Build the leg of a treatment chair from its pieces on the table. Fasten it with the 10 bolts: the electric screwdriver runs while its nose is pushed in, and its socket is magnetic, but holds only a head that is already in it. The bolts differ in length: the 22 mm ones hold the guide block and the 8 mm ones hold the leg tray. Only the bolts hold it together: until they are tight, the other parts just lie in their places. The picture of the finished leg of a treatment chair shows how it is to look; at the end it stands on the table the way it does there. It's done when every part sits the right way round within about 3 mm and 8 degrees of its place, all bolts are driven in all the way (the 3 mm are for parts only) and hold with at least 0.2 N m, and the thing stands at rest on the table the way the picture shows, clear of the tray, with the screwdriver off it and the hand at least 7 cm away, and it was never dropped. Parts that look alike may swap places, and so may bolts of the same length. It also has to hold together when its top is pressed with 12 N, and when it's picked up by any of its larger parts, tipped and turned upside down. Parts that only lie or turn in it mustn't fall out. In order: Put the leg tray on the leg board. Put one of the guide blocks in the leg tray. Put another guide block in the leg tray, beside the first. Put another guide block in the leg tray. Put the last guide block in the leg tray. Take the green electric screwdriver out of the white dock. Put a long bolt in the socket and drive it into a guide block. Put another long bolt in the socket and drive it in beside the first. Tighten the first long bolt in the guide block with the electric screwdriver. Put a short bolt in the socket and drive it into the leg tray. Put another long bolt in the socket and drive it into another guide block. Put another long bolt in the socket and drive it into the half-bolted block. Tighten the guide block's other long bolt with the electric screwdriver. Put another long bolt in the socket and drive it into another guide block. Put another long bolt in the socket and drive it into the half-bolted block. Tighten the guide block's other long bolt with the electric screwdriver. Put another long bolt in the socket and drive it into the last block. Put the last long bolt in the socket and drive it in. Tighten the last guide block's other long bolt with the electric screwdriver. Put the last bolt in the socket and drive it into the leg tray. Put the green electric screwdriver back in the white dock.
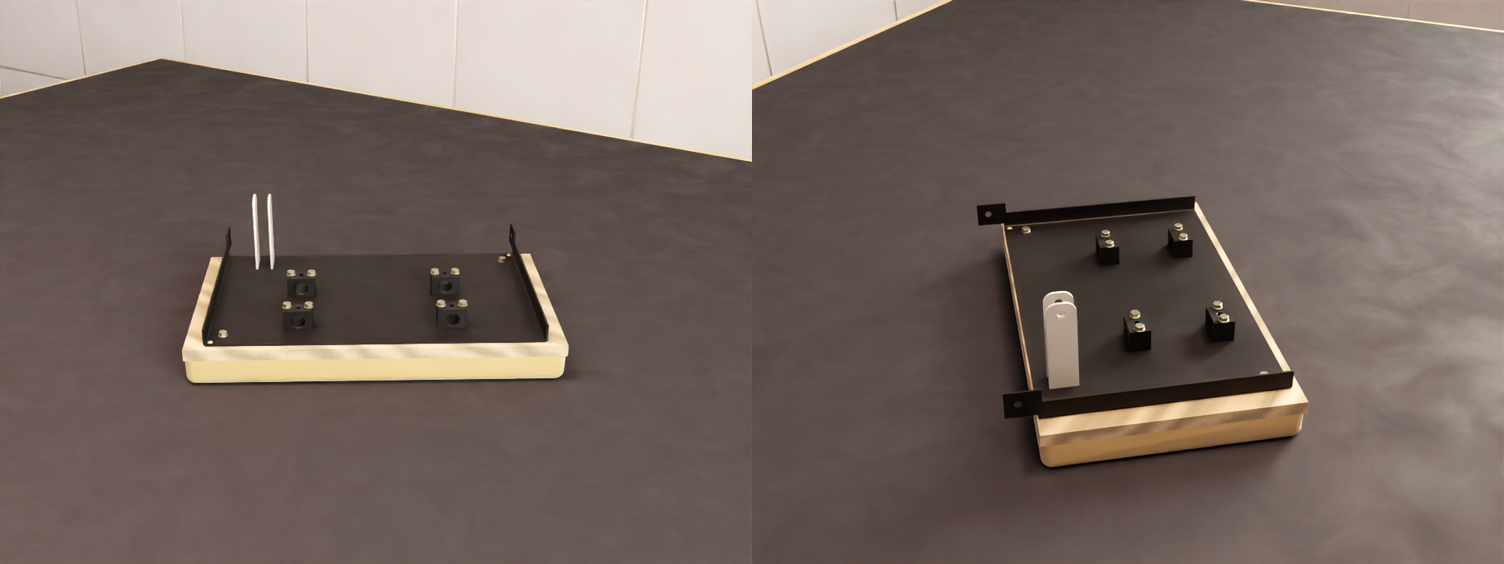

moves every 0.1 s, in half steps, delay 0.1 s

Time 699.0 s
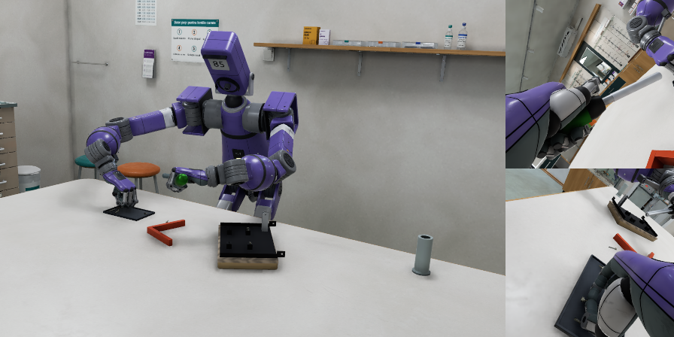C513 R395639669502600499590498455000t518540605i519554607m506544566r490542559e369584750 L440609609436574479577563488000t565405579i521470572m505472560r489475555e526598675

hold
Rm500500501r500499501
Rm500500501
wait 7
Rm500500501
hold
hold
hold
hold
Rt501501500
Rr500500501
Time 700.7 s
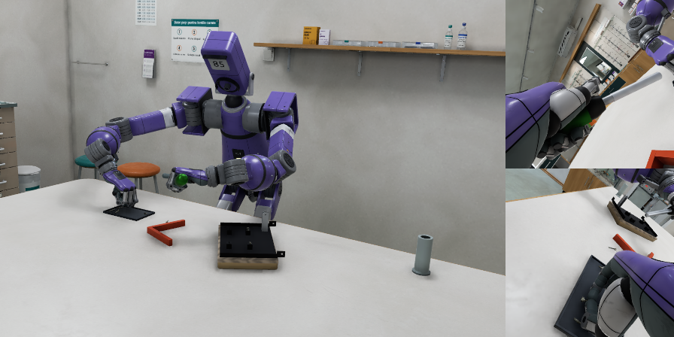C513 R395639669502600499590498455000t518540605i519554607m507544569r490541560e369584750 L440609609436574479577563488000t565405579i521470572m505472560r489475555e526598675

hold
Rt500501500
hold
hold
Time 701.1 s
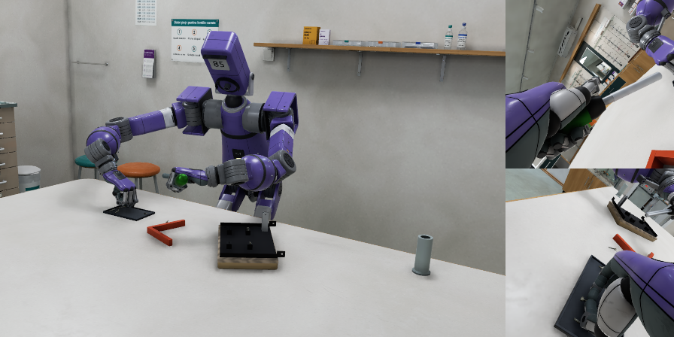C513 R395639669502600499590498455000t518540605i519554607m507544569r490541561e369584750 L440609609436574479577563488000t565405579i521470572m505472560r489475555e526598675

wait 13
R500498500
R500488498 L500488500
R500474498502502500500 L502476498502498498500
R501450496504510499500 L503458493507490493500
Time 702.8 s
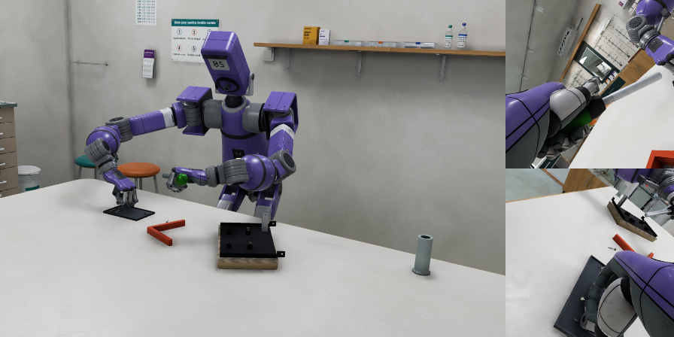C513 R395638669502600499589498455000t518540606i519554607m507544569r490541561e369583749 L440608609436574479577563488000t565405579i521470572m505472560r489475555e527597675

R505426491506522499500 L502444489512480488500
R508410485510538500500 L497444484520470484500
R506406479514552500500e493452497 L494452479527460481500
R510418474516560497500 L485480484531456480500
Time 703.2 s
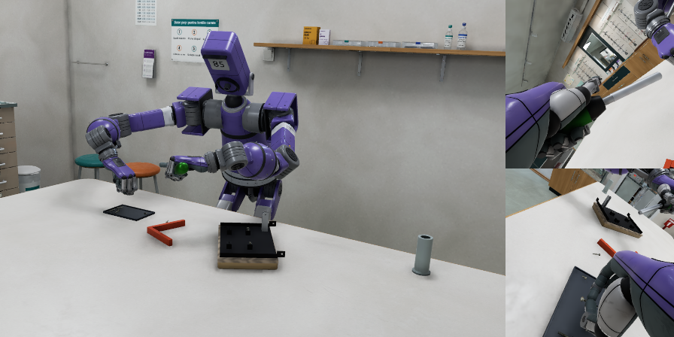C513 R396623666502600504579501439000t518540606i519554607m507544569r490541561e367576749 L440598606446581477582556507000t565405579i521470572m505472560r489475555e529589672

R511432472515566495500 L478504492531456480500
R515446469517568493500 L474526504524464486500
R515458469517568491500 L476532512517476491500
R519468468514568489500e507472483 L482528515510488496500
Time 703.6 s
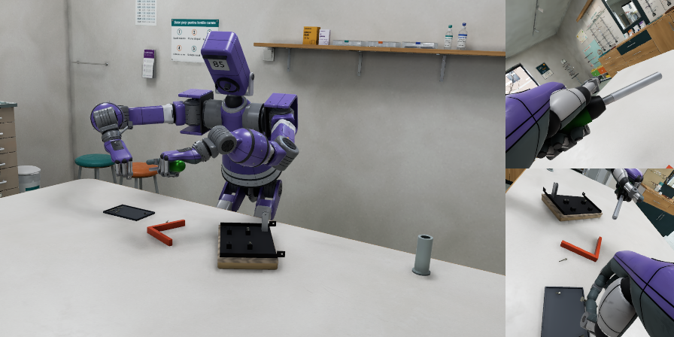C513 R398609661510599513544508410000t518540606i519554607m507544569r490541561e368570746 L436600605462591481582542539000t565405579i521470572m505472560r489475555e527585671

R521474468514568487500 L488516512
R521480468512568486500
R521486466509568484500 L498502502
R524488463507570483500
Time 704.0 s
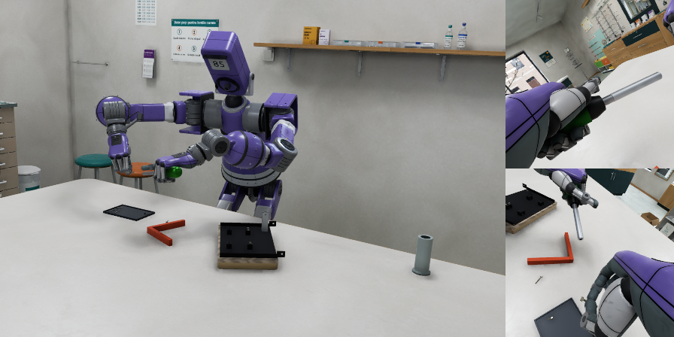C513 R403604654526596514498515401000t518540606i519554607m507544569r490541561e370566742 L434604607464592483581540543000t565405579i521470572m505472560r489475555e527586671

R527490465507570483500e514486475
R530492464505570483500i500499500
R530494464503568481500
R531498466499560484500
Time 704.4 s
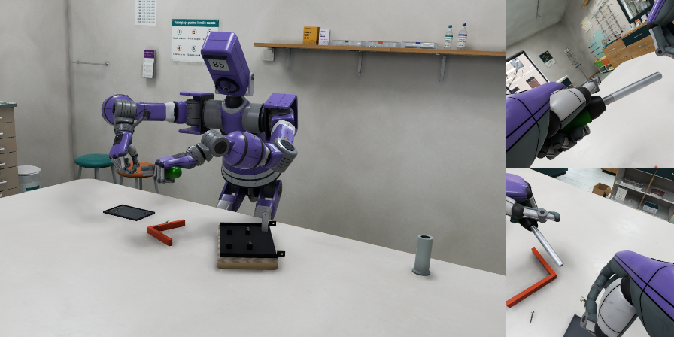C513 R409602646542591501455522414000t518540606i519554607m507544569r490541561e373564737 L434604607464592483581540543000t565405579i521470572m505472560r489475555e527586671

R529498469498550486500t500502499 L500498500
R524498476499532492500
R515500483499516496500
hold
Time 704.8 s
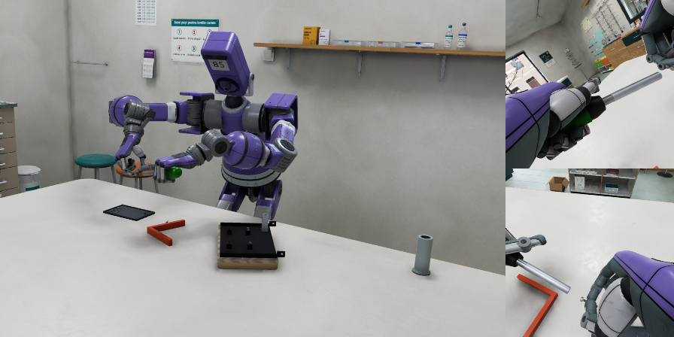C513 R414602640547587487433526430000t518541606i519554608m507544569r490541561e377564732 L434604607464592483581540543000t565405579i521470572m505472560r489475555e527586671

R502500498500502500500
hold
hold
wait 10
Ri500498499
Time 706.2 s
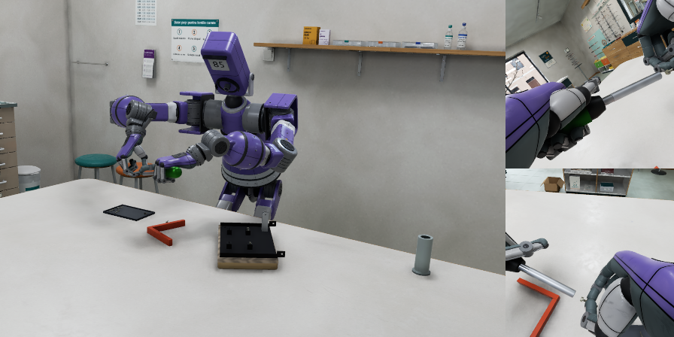C513 R415602639547587486432526431000t518541606i519554608m507544569r490541561e377564731 L434604607464592483581540543000t565405579i521470572m505472560r489475555e527586671

hold
hold
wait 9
Rt499501499
hold
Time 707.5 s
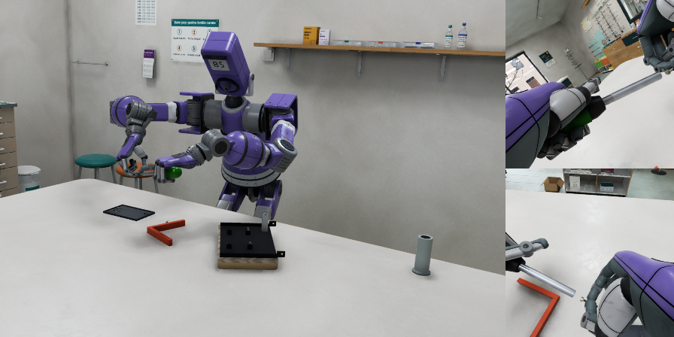C513 R415602639547587486432526431000t518540606i519554607m507544569r490541561e377564731 L434604607464592483581540543000t565405579i521470572m505472560r489475555e527586671

hold
Rt500502499
hold
hold
hold
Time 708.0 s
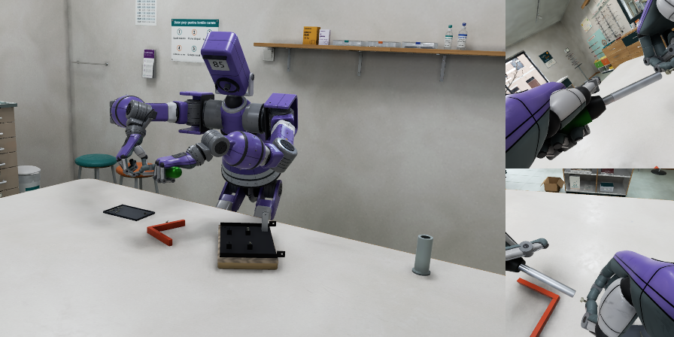C513 R415602639547587486432526431000t517540606i519553607m507544569r490541561e377564731 L434604607464592483581540543000t565405579i521470572m505472560r489475555e527586671

hold
hold
hold
hold
hold
hold
hold
hold
hold
hold
hold
Rt501502499
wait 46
Rt501504498i501497498
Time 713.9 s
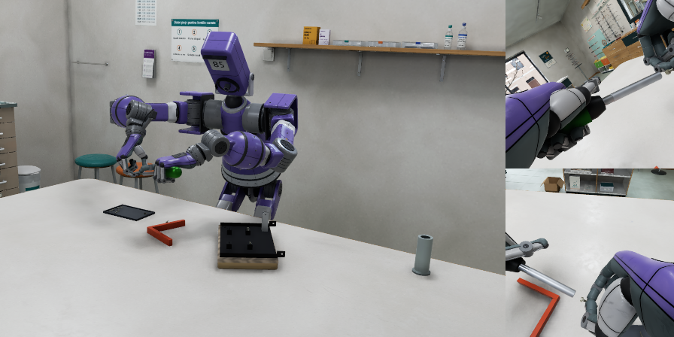C513 R415602639547587486432526431000t518540606i519553607m507544569r490541561e377564731 L434604607464592483581540543000t565405579i521470572m505472560r489475555e527586671

R501500496t501508495i501493495m500500499r500500499
R503498491t502513492i503488492m500500498r500501498
R506496489t502514491i503487492m500500497r500501497e507492491
R507494491m500500497 Le504494499
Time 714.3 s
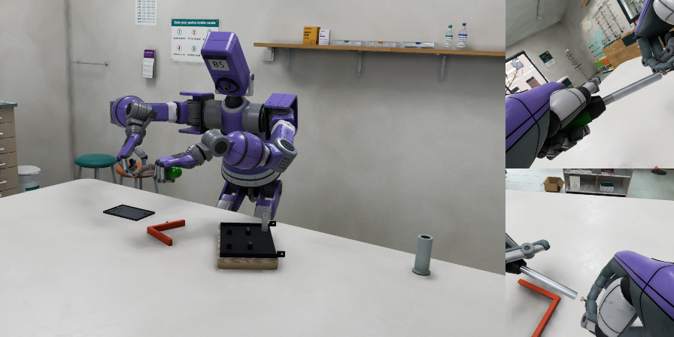C513 R415601637547587486432526431000t518541606i519553607m507544567r490542559e378563730 L434604607464592483581540543000t565405579i521470572m505472560r489475555e527587671

R507496491m500500497r500501497
R507494491m500501498
R507502493m500501498
R509496490
